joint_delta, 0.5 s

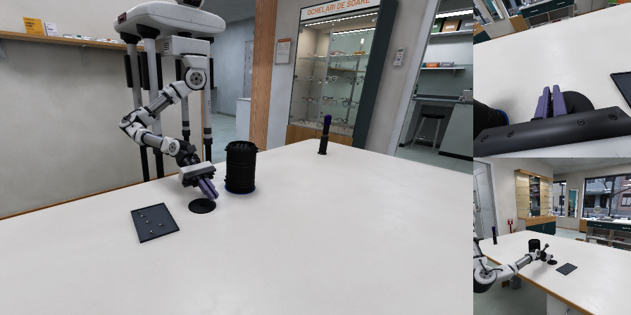R joints 107 56 -108 113 -151 28 26, 746 -240 38, 90 1 -43, 1 -100 0, 6. Torso joints 651. Base. Camera 1242 -581 377, -71 62 -34, 65 76 3

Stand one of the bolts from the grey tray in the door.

R500493500494504499490498
